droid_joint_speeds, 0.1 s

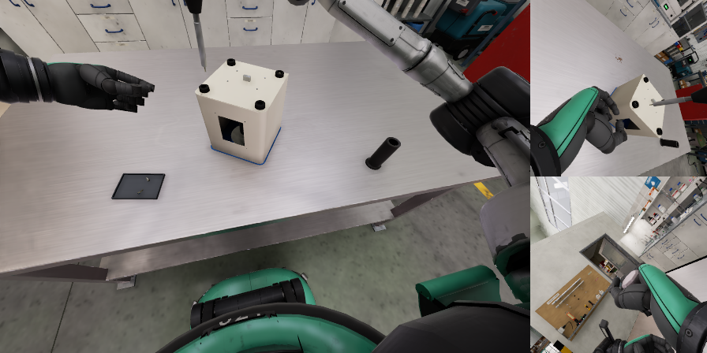R joints 90 40 -63 102 120 -9 50, 559 63 450, -19 98 11, 97 16 21, 0, tips 36 65 102, 20 36 71, 6 35 71, -9 30 68, -21 28 67. L joints 77 71 -62 113 110 -42 72, 531 115 228, -13 -95 -30, -89 -2 46, 4, tips 17 -33 107, 18 -61 108, 6 -43 74, -10 -40 66, -22 -39 59. Torso joints 174. Base. Camera 168 -17 442, 51 -15 -85, -22 -98 5

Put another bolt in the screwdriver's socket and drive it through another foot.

[0.16, -0.12, -0.32, -0.13, -0.10, 0.03, 0.12, 1.00, 0.000, 0.000, 0.000, 0.000, 0.000, 0.000, 0.000, 0.000, 0.000, 0.000, 0.000, 0.000, 0.000, 0.000, 0.000, 0.20, -0.04, -0.17, 0.05, -0.77, 0.12, 0.87, 0.96, 0.000, 0.000, 0.000, 0.000, 0.000, 0.000, 0.000, 0.000, 0.000, 0.000, 0.000, 0.000, 0.000, 0.000, 0.000, 0.000, 0.000, 0.000, 0.00]
